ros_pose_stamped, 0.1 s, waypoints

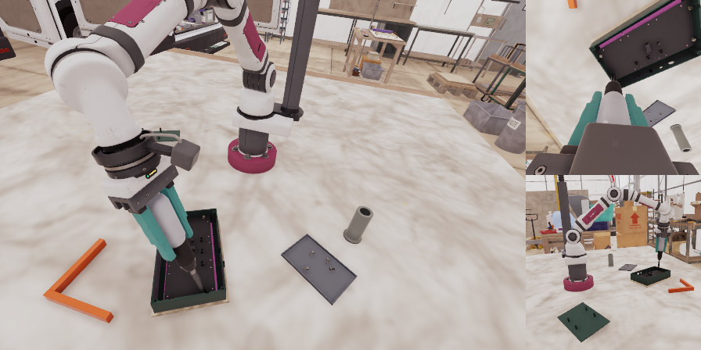R 496 3 932, 4 30 -95, -99 14 0, 34. Camera 697 155 1258, -78 -12 -62, -23 97 10
pose: {position: {x: 0.4962, y: 0.0034, z: 0.9319}, orientation: {x: -0.649, y: 0.746, z: 0.100, w: 0.112}}
gripper: {position: 0.0340}

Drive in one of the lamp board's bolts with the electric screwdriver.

pose: {position: {x: 0.4975, y: 0.0035, z: 0.9317}, orientation: {x: -0.649, y: 0.745, z: 0.103, w: 0.113}}
gripper: {position: 0.0000}
